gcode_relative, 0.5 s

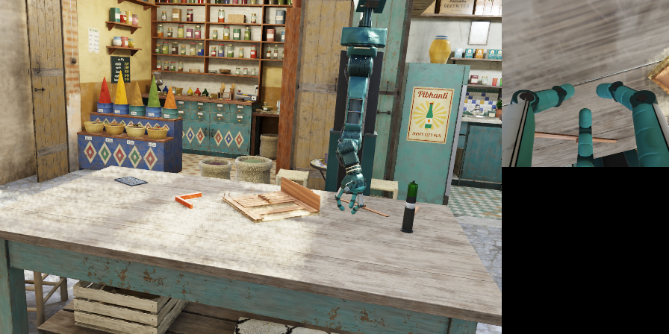R 442 18 56, -20 -7 -98, -69 -69 20, 35, tips 0 -25 152, 22 13 152, -22 13 152. Base. Camera 2164 10 605, -95 -23 -23, -24 97 5

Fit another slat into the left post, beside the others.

G91 G1 X-65.7 Y95.9 Z-9.6 A6.6 B3.7 C4.2 S34.6
